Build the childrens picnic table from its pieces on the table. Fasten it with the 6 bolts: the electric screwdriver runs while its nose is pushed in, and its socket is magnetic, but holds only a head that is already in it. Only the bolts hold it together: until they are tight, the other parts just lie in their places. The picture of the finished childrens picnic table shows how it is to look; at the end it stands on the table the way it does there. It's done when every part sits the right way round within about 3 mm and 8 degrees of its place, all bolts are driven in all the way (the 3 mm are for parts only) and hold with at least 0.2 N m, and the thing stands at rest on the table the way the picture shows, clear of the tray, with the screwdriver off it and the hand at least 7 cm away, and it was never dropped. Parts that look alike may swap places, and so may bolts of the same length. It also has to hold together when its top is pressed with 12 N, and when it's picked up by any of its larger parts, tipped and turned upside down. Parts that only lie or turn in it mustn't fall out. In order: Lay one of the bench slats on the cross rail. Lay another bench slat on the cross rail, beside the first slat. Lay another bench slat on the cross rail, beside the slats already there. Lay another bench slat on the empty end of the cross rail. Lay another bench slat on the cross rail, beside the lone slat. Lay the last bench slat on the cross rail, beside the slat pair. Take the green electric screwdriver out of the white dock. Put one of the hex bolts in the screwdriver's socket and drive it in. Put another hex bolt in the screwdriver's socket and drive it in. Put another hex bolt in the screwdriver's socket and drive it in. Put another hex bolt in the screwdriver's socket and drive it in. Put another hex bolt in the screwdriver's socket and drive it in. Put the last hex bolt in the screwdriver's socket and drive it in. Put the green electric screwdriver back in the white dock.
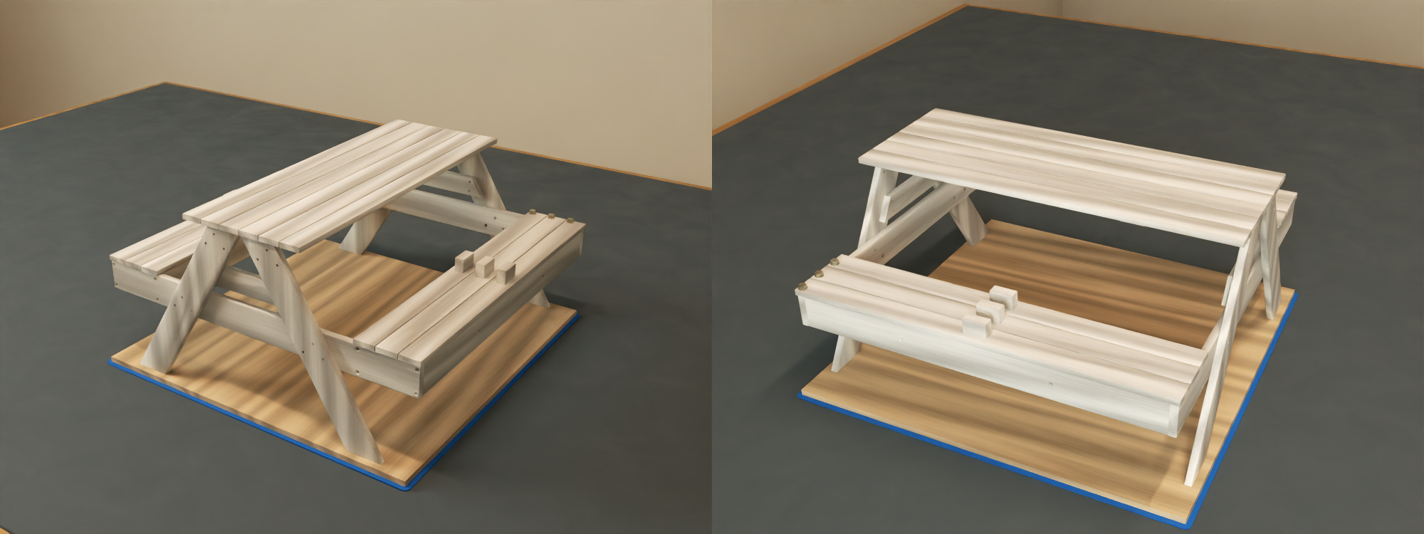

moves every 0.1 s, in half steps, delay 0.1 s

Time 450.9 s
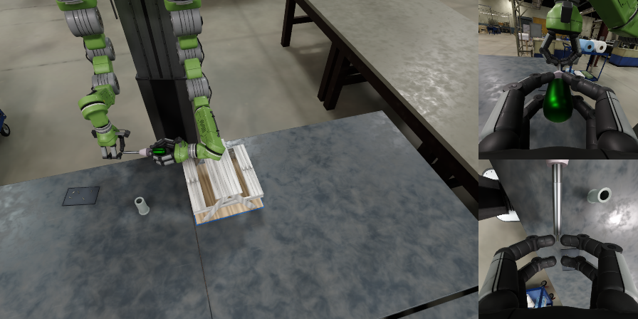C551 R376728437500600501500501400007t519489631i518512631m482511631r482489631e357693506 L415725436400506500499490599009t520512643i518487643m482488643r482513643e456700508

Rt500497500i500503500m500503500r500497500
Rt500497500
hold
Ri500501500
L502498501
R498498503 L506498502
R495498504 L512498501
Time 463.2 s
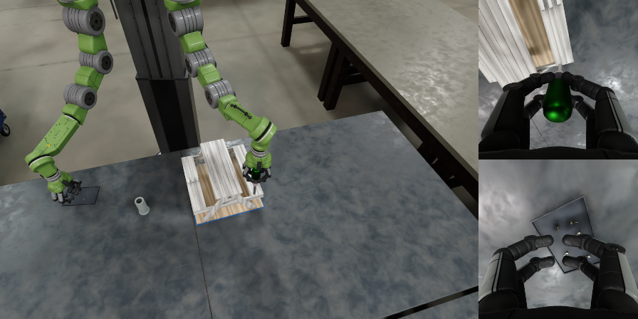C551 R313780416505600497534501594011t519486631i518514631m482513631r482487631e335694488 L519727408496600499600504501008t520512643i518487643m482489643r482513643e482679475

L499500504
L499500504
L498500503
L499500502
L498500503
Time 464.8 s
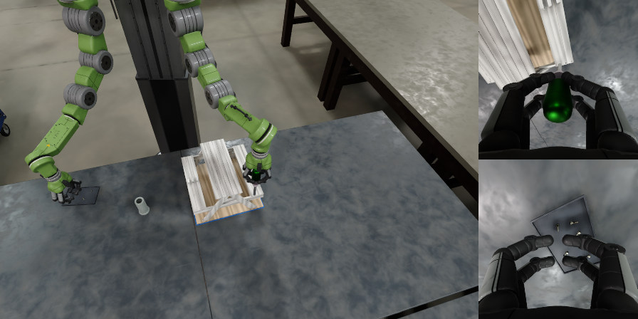C551 R313780416505600497534501594011t519486631i518514631m482513631r482487631e335694488 L519729408496600499600504501008t520512643i518487643m482489643r482513643e483680475

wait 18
L499498504
L499502504
L498508503
L498514503
L499514504
hold
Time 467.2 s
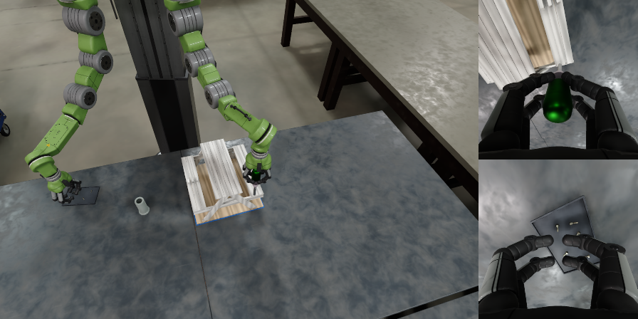C551 R313780416505600497534501594011t519486631i518514631m482513631r482487631e335694488 L519730408496600498600504501008t520512643i518487643m482489642r482513643e483680475

hold
hold
hold
hold
L498510503
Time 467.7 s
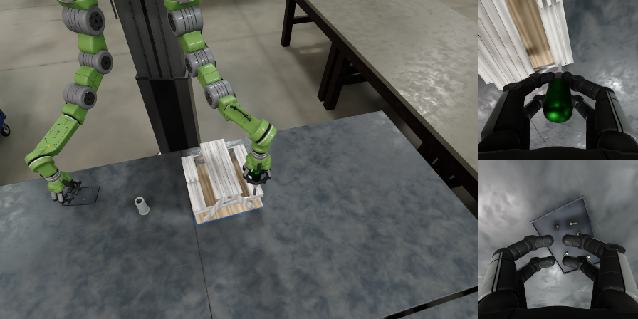C551 R313780416505600497534501594011t519486631i518514631m482513631r482487631e335694488 L519730408496600498600504501008t520512643i518487643m482489642r482513643e483680475

hold
L499512504
hold
L499510504
hold
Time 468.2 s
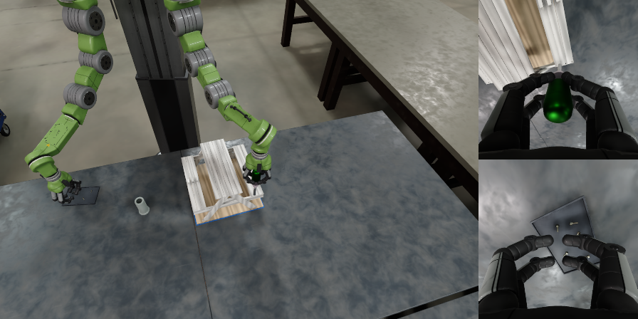C551 R313780416505600497534501594011t519486631i518514631m482513631r482487631e335694488 L519730408496600498600504501008t520512643i518487643m482489642r482513643e483680475

hold
hold
L499510504
hold
hold
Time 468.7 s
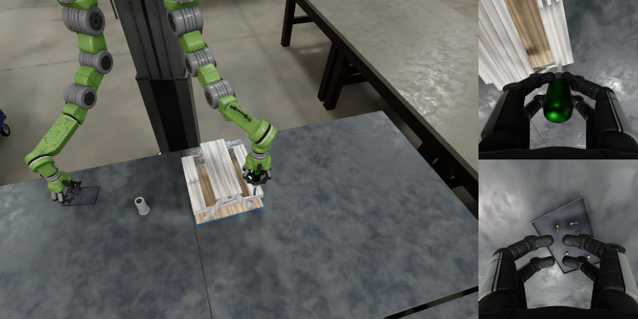C551 R313780416505600497534501594011t519486631i518514631m482513631r482487631e335694488 L519730408496600498600504501008t520512643i518487643m482489642r482513643e483680475

hold
hold
L498510503
hold
L499510504
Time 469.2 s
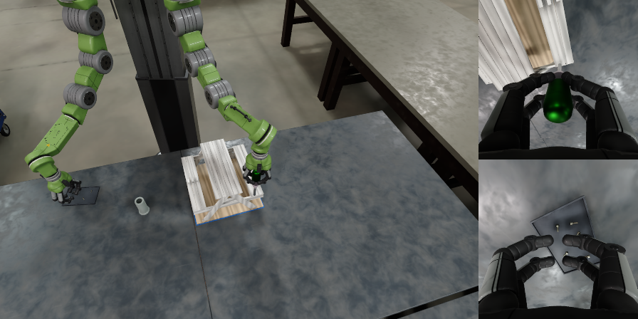C551 R313780416505600497534501594011t519486631i518514631m482513631r482487631e335694488 L519731408496600498600504501008t520512643i518487643m482489642r482513643e483680475

L499510504
L499512504
hold
hold
hold
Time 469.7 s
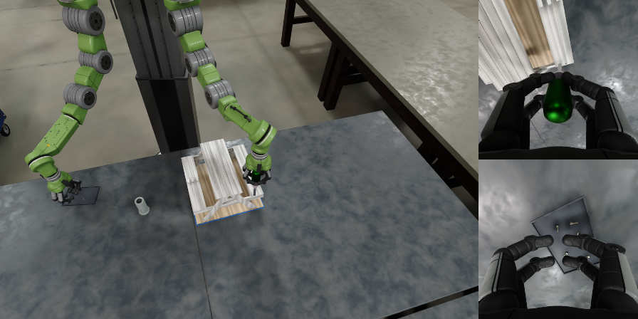C551 R313780416505600497534501594011t519486631i518514631m482513631r482487631e335694488 L519731408496600498600504501008t520512643i518487643m482489642r482513643e483681475

hold
hold
L499510504
hold
hold
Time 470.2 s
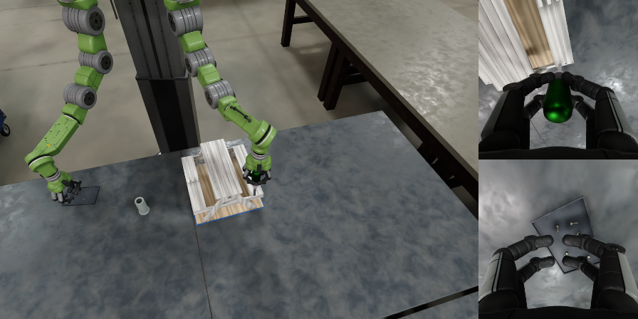C551 R313780416505600497534501594011t519486631i518514631m482513631r482487631e335694488 L519731408496600498600504501008t520512643i518487643m482489642r482513643e483681475

L499510504
L499512504500502500500
Lt498485492
L499510504
L499506504
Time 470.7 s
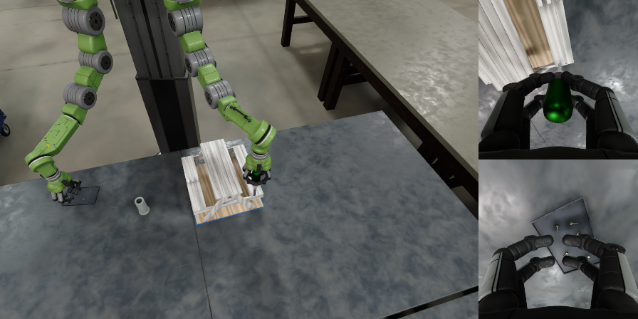C551 R313780416505600497534501594011t519486631i518514631m482513631r482487631e335694488 L519731408496600498600504501008t520511642i518487643m482490642r482513643e483681475

L499500504
L499496504
L499492504
L499488504
L499478502
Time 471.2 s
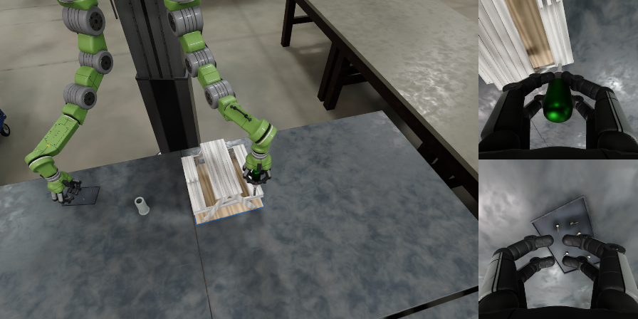C551 R313780416505600497534501594011t519486631i518514631m482513631r482487631e335694488 L519730408496600498600504500008t520511642i518487643m482490642r482513643e482680475

L498466496
L498464493
hold
hold
L499498502
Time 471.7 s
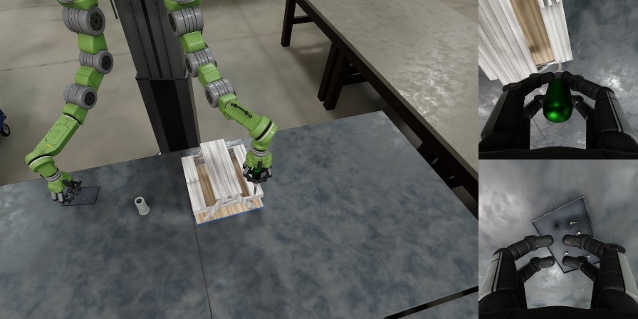C551 R313780416505600497534501594011t519486631i518514631m482513631r482487631e335694488 L519725407496600498600504500008t520511642i518487643m482489642r482513643e483678474

hold
hold
hold
hold
hold
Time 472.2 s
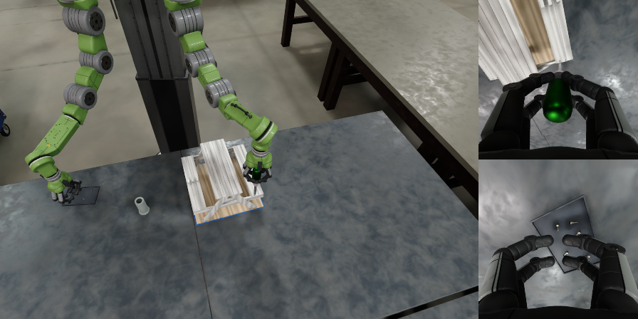C551 R313780416505600497534501594011t519486631i518514631m482513631r482487631e335694488 L519725407496600498600504500008t520511642i518487643m482489642r482513643e483678474

hold
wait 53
R499500502
R499510504500494500500
R498524506500488500500
R498530506500488500500
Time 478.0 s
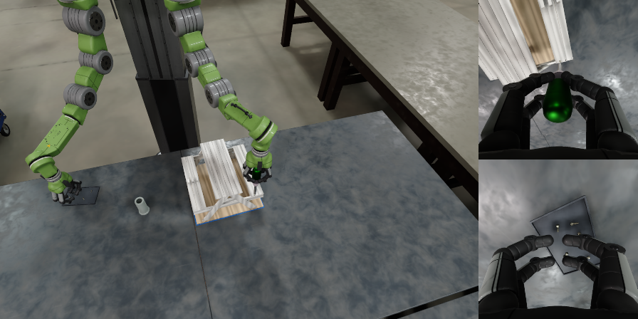C551 R313781417505600498532501595011t519486631i518514631m482513631r482487631e335694487 L519725407496600498600504500008t520511642i518487643m482489642r482513643e483678474

R500526503498490499500
R500520503
R500514503
hold
R499502502
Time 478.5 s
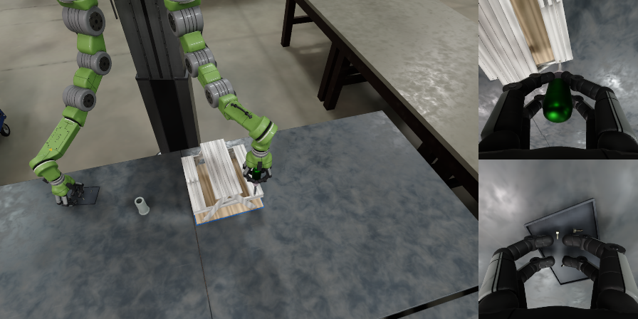C551 R314787417505600498526501597011t519486631i518514631m482513631r482487631e334695486 L519725407496600498600504500008t520511642i518487643m482489642r482513643e483678474

hold
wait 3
R499500504
R499502504
R499504504
R500506503
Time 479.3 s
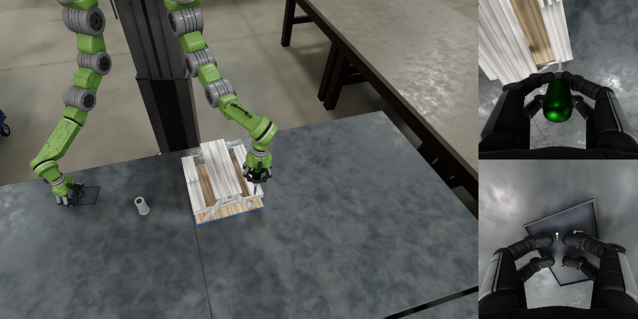C551 R314788417505600497526501597011t519486631i518514631m482513631r482487631e334695486 L519725407496600498600504500008t520511642i518487643m482489642r482513643e483678474

R500508503
R500510503
hold
Rm500499500
Ri500499500m500498499r500501499
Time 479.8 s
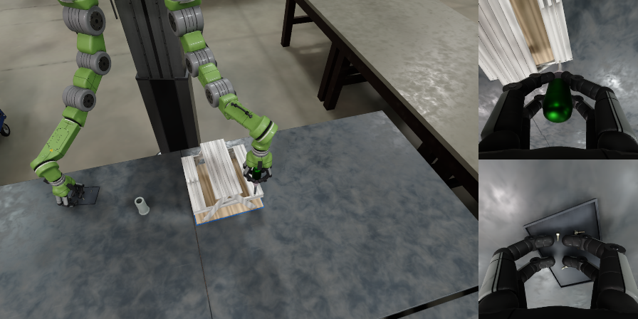C551 R313788417505600497526502596010t519487630i518513630m482513631r482487630e334695485 L519725407496600498600504500008t520511642i518487643m482489642r482513643e483677474

Rt500502499i500496499m500495497r500505498
Rt500503499i500494498m500493496r500507497
R501508506t500503499
Ri500496499
Rt500502501m500497500r500503500
R500506507i500498500
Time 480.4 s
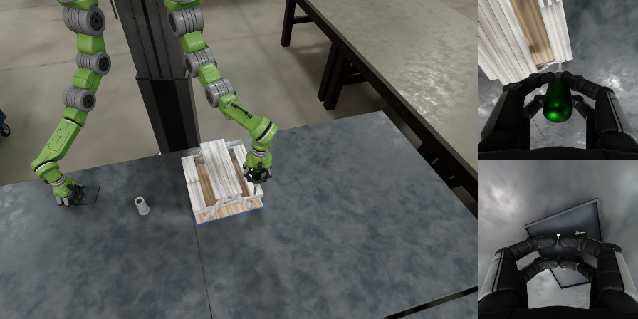C551 R314789416505600497526502597001t519491628i518507627m482507627r482493627e334695485 L519726407496600498600504500008t520511642i518487643m482489642r482513643e483678474

R501508506t500502501m500497500
Ri500499501
Rt500500501m500499500r500501500
Rt500501501i500497500m500497499r500503499
R501510508m500496499
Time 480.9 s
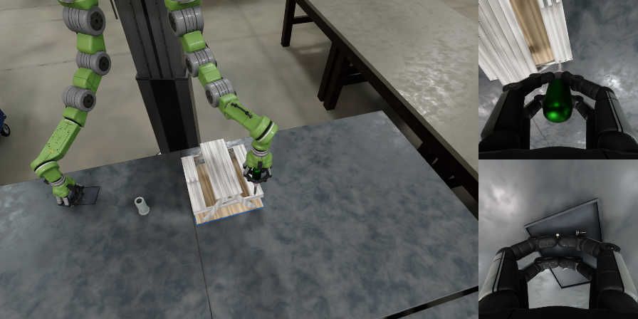C551 R314789416505600497526502597000t519492628i518507628m482506629r482494628e334695485 L519725407496600498600504500008t520511642i518487643m482489642r482513643e483678474

Rt500502500m500496498
Ri500497499m500496498r500504498
Rm500496498
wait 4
Re502526504
hold
hold
R501508506
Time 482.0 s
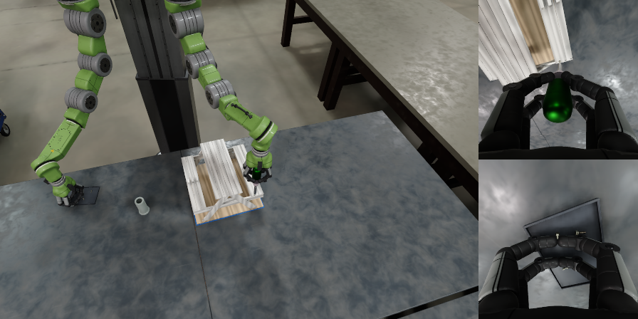C551 R314789416504600497526502596000t519492628i518507628m482506629r482494628e335699486 L519726407496600498600504500008t520511642i518487643m482489642r482513643e483679474

R501506506
R501504506r500504499
R501498506i500496499
R500492507
R499484504t500503500
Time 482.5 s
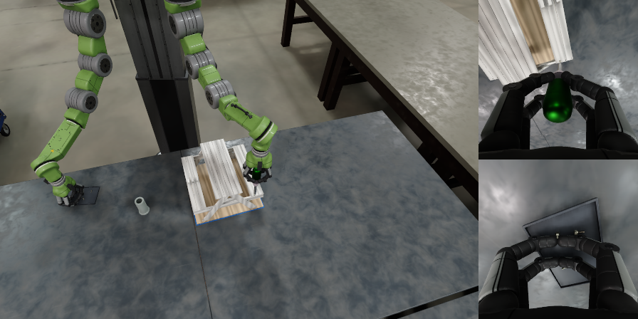C551 R314789417505600497526501597000t519492629i518506628m482506629r482494629e335698487 L519725407496600498600504500008t520511642i518487643m482489642r482513643e483679474

R499482504t500503499i500496498m500495498r500505498
hold
Rt500504499i500495498
R499498502t500504498
Rm500494497
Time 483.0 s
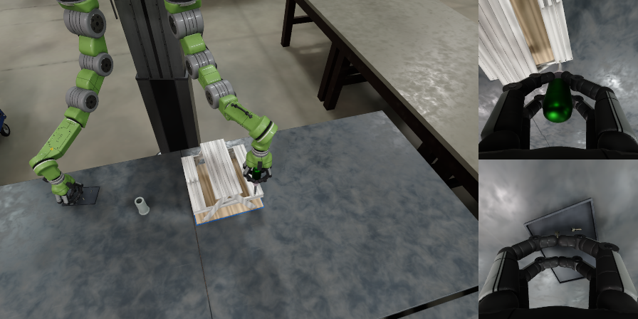C551 R314786417505600497526501597000t519493630i518507629m482506629r482494629e335698488 L519725407496600498600504500008t520511642i518487643m482489642r482513643e483679474

Ri500494496r500506497
hold
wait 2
Ri500494497
hold
hold
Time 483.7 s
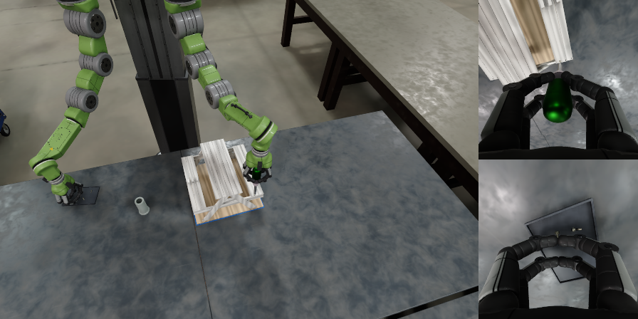C551 R314786417505600497526501597000t519493630i518507629m482506630r482494629e335698488 L519725407496600498600504500008t520511642i518487643m482489642r482513643e483679474

hold
hold
hold
hold
hold
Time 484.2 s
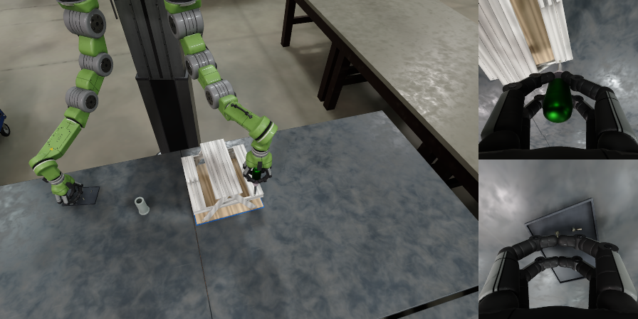C551 R314786417505600497526501597000t519493630i518506630m482506630r482494629e335698488 L519725407496600498600504500008t520511642i518487643m482489642r482513643e483679474

Ri500494496
hold
hold
hold
hold
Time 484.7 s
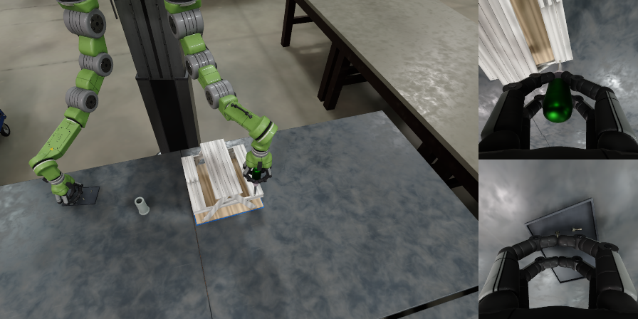C551 R314786417505600497526501597000t519493630i518506630m482506630r482494629e335698488 L519725407496600498600504500008t520511642i518487643m482489642r482513643e483679474

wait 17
Rt500503498
hold
hold
R500496503t500505498i500492495m500492496r500507496 L498492503
R505482504t500509494i500485490m500485491r500514491 L499478502
R508466506500504500500t500515489i500478482m500478483r500522483 L497458500499500502500
R515460506500516500500i500477480m500477482r500523482 L495432504494500508500
R523464510502530501500t500516488i500476480 L488420509489498514500
R532464514502544501500 L467424518484498521500e501462526
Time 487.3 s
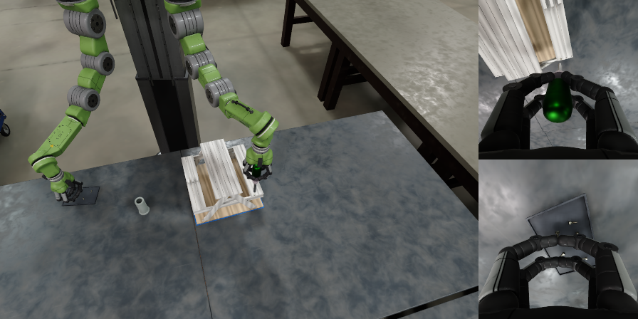C551 R315781417505600497531501595000t519494630i518507630m482505629r482495629e337698490 L519718407494600497600506500008t520511642i518487643m482489642r482513643e484675474

R538462516500554500500e521504526 L438440526484498525500e485468544
R542460514500560500500 L416464535483500530500
R544464518503562500500 L404484538483500532500
R544458515502562501500 L401496536482500537500
R544462518501560498500 L401502536484500538500
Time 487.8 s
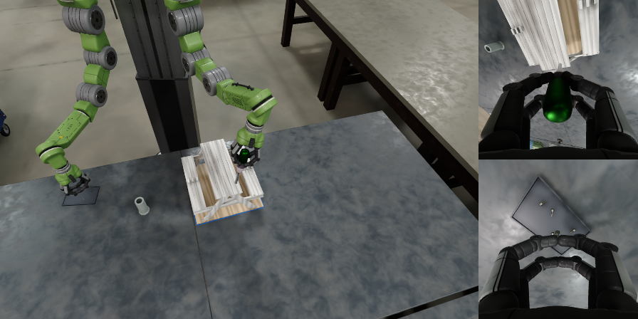C551 R325771421502600496570501571000t519494630i518507630m482505629r482495629e342699498 L503706413474595482596527499008t520511642i518487643m482489642r482513643e479672485

R544462518501560498500 L404502535486502542500
R545460516503560500500 L406500535486502545500
R546460515503562500500 L409500535488502546500
R548462513501560498500 L409502535491504546500
R546462515501560498500 L407502531492506547500
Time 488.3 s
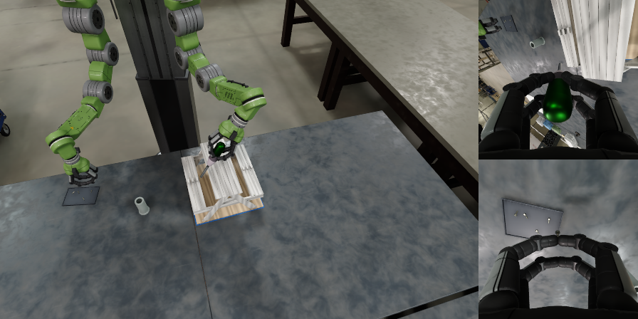C551 R337761425500600496597501524000t519494630i518507630m482505629r482495629e347700504 L479706420443577470582557493008t520511642i518487643m482490642r482513643e471678500

R544462515503560500500 L407500528496506549500
R542464517503562500500t500515489 L408502529498508549500
R544462515501562498500 L408502529501510548500
R545462516501560498500 L407504531505512546500
R545460516501560498500 L408504533508512546500
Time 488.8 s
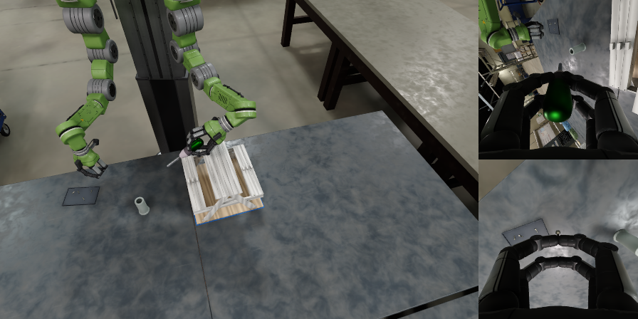C551 R348752428499600497596501471000t519494630i518507630m482505629r482495629e350700507 L455706427417547472552584487008t520511642i518487643m482490642r482513643e464683509

R545462514503560500500 L409518532509514544500e479528512
R545462514503562500500e511486496 L413534530510516543500
R546460512501560498500 L434562521513516540500
R546460512501560498500 L458580513515516536500e509534462
R548464513501560498500e512488494 L462584507516516532500
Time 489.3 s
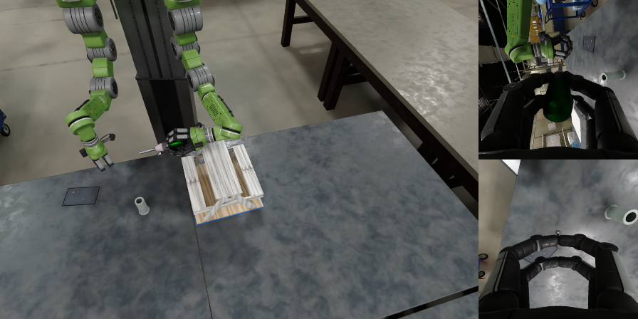C551 R360741432498600499567500426000t519494630i518507630m482505629r482495629e353698507 L434713434402516486517598491008t520511642i518487643m482490642r482513643e460689510

R548462513501562498500t499514489 L454568501514514525500
R545460514500560497500e510468500 L447536500510510517500
R540462517500558497500 L449514504e488514493
R534466518500550497500e509468502 L466498505502500501500
R526474515501540498500t501513491i500477481m500479485r500521485 L484500505e494514508
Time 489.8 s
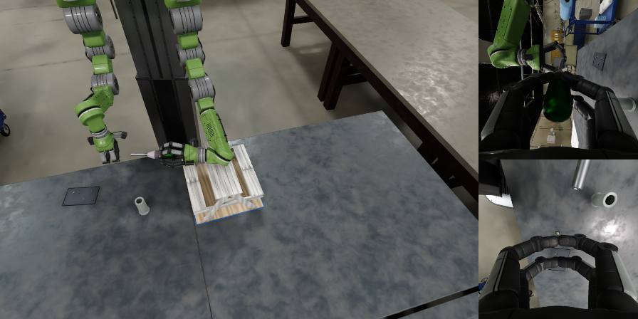C551 R372732435499600500520500402000t518494630i518507630m482505629r482495629e356693507 L423726434400496497496600500008t520511642i518487643m482490642r482513643e460694501

R517482508501524498500t501511493i500480484m500482488r500518488e504480498
Rt501508494i500483487m500486491r500515491 L500502503
Rt500507495i500485488m500487492r500513492
Rt500508494i500484487m500486491r500514491
Ri500483487r500515491
